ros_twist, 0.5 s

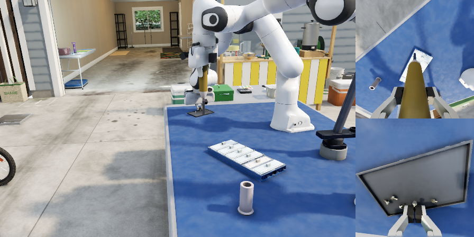R 479 -694 786, 0 0 -100, 97 25 0, 2. L 539 -107 1118, 0 -1 -100, -56 -83 0, 35. Camera 710 1047 1322, -5 -94 -33, -100 6 -3

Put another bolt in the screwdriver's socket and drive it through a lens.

right_twist: {linear: {x: 0.011, y: 0.070, z: 0.152}, angular: {x: 0.44, y: 0.01, z: -0.08}}
right_gripper: {position: 0.004}
left_twist: {linear: {x: 0.000, y: 0.001, z: 0.000}, angular: {x: 0.00, y: 0.00, z: 0.00}}
left_gripper: {position: 0.025}
